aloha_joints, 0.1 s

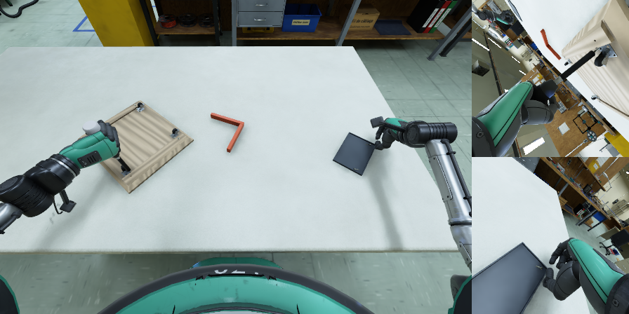R joints 8 33 8 89 20 -56 19, 518 -471 26, 8 -3 -100, 92 -38 8, 1, tips 18 35 106, 19 59 108, 7 43 74, -10 40 66, -21 39 59. L joints -38 52 15 122 -25 4 -22, 462 340 165, 96 27 -8, -25 95 17, 0, tips 35 -64 102, 20 -38 67, 5 -37 67, -10 -33 62, -22 -32 59. Torso joints 280. Base. Head 0 52. Camera 111 0 561, 54 0 -84, 0 -100 0
[-0.661, 0.915, 0.265, 2.133, -0.436, 0.077, -0.384, 0.00, 0.035, -0.064, 0.102, 0.020, -0.038, 0.067, 0.005, -0.037, 0.067, -0.010, -0.033, 0.062, -0.022, -0.032, 0.059, 0.137, 0.577, 0.137, 1.558, 0.354, -0.984, 0.327, 0.01, 0.018, 0.035, 0.106, 0.019, 0.059, 0.108, 0.007, 0.043, 0.074, -0.010, 0.040, 0.066, -0.021, 0.039, 0.059, 0.280, 0.000, 0.000, 0.000, 0.001, 0.908]

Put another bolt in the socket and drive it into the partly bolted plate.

[-0.655, 0.922, 0.260, 2.125, -0.432, 0.078, -0.380, 0.00, 0.035, -0.066, 0.102, 0.021, -0.045, 0.056, 0.005, -0.045, 0.061, -0.011, -0.042, 0.055, -0.023, -0.042, 0.048, 0.138, 0.577, 0.136, 1.558, 0.353, -0.984, 0.327, 0.01, 0.018, 0.036, 0.106, 0.019, 0.059, 0.108, 0.007, 0.043, 0.074, -0.010, 0.040, 0.066, -0.021, 0.039, 0.059, 0.280, 0.000, 0.000, 0.000, 0.003, 0.908]
